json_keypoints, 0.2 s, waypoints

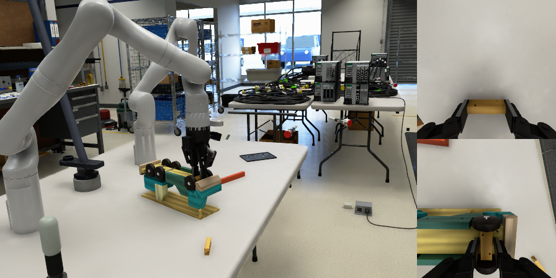R 509 -55 134, -1 -2 -100, 94 -35 0, 26. L 133 738 26, 0 -1 -100, -45 -89 1, 57. Camera 990 -1062 509, -39 89 -24, 92 39 -4
{"right": {"points": [510.1, -52.5, 253.9, 487.4, -46.8, 134.0, 530.4, -62.8, 133.9]}, "left": {"points": [132.9, 739.2, 146.3, 115.6, 703.7, 26.6, 150.3, 772.9, 26.1]}}

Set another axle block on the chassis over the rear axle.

{"right": {"points": [509.1, -52.6, 270.9, 486.5, -46.8, 151.0, 529.4, -63.2, 150.9]}, "left": {"points": [134.2, 738.3, 164.3, 118.8, 707.0, 44.5, 149.4, 767.8, 44.1]}}
